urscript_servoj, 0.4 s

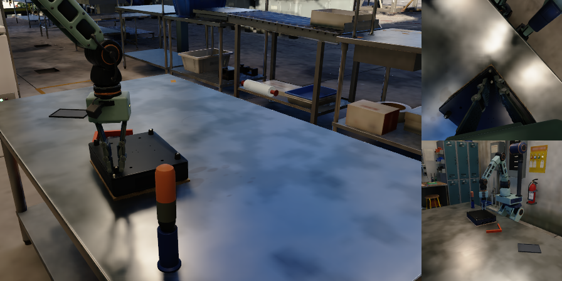R joints -31 23 -18 119 11 40 127, 429 107 89, 0 0 -100, -85 52 0, 15. Torso joints 282. Base. Camera 83 -780 532, 54 75 -38, 81 -59 -1
servoj([-0.5403, 0.3941, -0.3222, 2.0793, 0.1923, 0.6914, 2.2159])
rq_move(227)
set_torso([0.282])
set_base([0.000, 0.000, 0.0000])

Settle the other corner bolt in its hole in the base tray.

rq_move(204)
